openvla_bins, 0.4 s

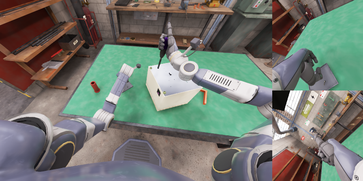R 95 -269 460, -87 -46 16, 48 -76 44, 0, tips 66 95 80, 21 37 71, 5 31 63, -11 29 61, -29 43 74. L -88 -90 767, 8 54 84, 54 68 -49, 7, tips 17 -31 107, 18 -63 108, 7 -44 74, -10 -40 66, -22 -39 59. Base. Camera 1377, 0 -58 -82

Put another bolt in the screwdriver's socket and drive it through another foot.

128 128 128 128 128 128 0 128 128 128 128 128 128 128 128 128 128 128 128 128 128 128 134 132 128 128 94 82 19 128 128 128 128 128 128 128 128 128 128 128 128 128 128 128 128 128 128
